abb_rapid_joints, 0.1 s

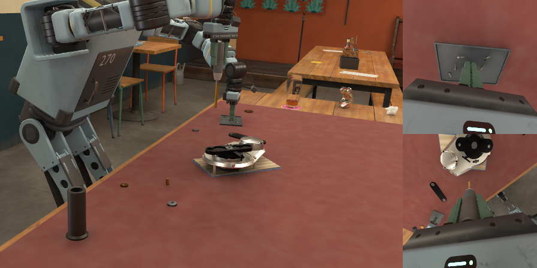R joints 127 15 -85 86 102 -99 102, 501 -33 321, 0 1 -100, -51 -86 -1, 31. L joints 99 69 -101 97 80 -65 37, 450 436 15, 0 0 -100, 11 -99 0, 2. Torso joints 427. Base. Camera 906 -1508 532, -28 92 -29, 95 31 6
T_ROB_R: MoveAbsJ [127.0,15.4,-85.1,85.9,101.6,-98.7,102.3], vmax, fine, tool0;
T_ROB_R: g_MoveTo 31.2;
T_ROB_L: MoveAbsJ [98.7,69.1,-101.0,97.3,80.4,-65.4,37.2], vmax, fine, tool0;
T_ROB_L: g_MoveTo 1.9;
Set_torso [427.2];
Set_base [0.0,0.0,0.0];

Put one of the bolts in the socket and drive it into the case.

T_ROB_R: MoveAbsJ [127.1,15.5,-85.1,85.9,101.7,-98.8,102.4], vmax, fine, tool0;
T_ROB_R: g_MoveTo 0.3;
T_ROB_L: MoveAbsJ [99.5,69.9,-100.3,98.6,81.0,-66.7,37.5], vmax, fine, tool0;
T_ROB_L: g_MoveTo 0.0;
Set_base [0.0,-0.1,0.0];
